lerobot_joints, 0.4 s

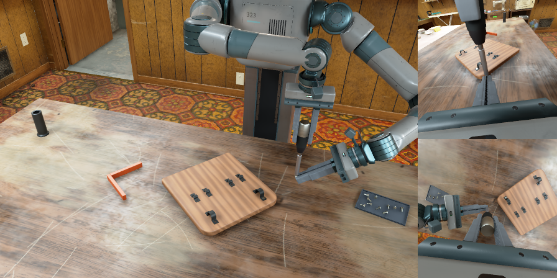R joints 96 -12 -90 74 -84 90 78, 545 213 232, -1 0 -100, 12 -99 0, 32. L joints 21 58 -34 107 107 -52 119, 541 225 77, 21 -83 -51, -97 -25 1, 3. Torso joints 692. Base. Camera 1486 259 857, -77 -28 -57, -33 94 -1
{"right_j1.pos": 95.9, "right_j2.pos": -11.5, "right_j3.pos": -90.5, "right_j4.pos": 73.5, "right_j5.pos": -83.8, "right_j6.pos": 90.1, "right_j7.pos": 78.4, "right_grip.pos": 25, "left_j1.pos": 20.6, "left_j2.pos": 57.6, "left_j3.pos": -33.6, "left_j4.pos": 106.8, "left_j5.pos": 107.2, "left_j6.pos": -51.7, "left_j7.pos": 118.9, "left_grip.pos": 2, "t1.pos": 692.2, "forward.pos": 0.0, "left.pos": 0.0, "turn_left.pos": 0.0}

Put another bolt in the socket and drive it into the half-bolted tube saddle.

{"right_j1.pos": 95.7, "right_j2.pos": -11.5, "right_j3.pos": -90.4, "right_j4.pos": 73.7, "right_j5.pos": -84.0, "right_j6.pos": 90.3, "right_j7.pos": 71.0, "right_grip.pos": 17, "left_j1.pos": 20.4, "left_j2.pos": 57.6, "left_j3.pos": -33.4, "left_j4.pos": 106.8, "left_j5.pos": 107.7, "left_j6.pos": -51.6, "left_j7.pos": 118.5, "left_grip.pos": 0, "t1.pos": 692.3, "forward.pos": 0.0, "left.pos": 0.0, "turn_left.pos": 0.0}
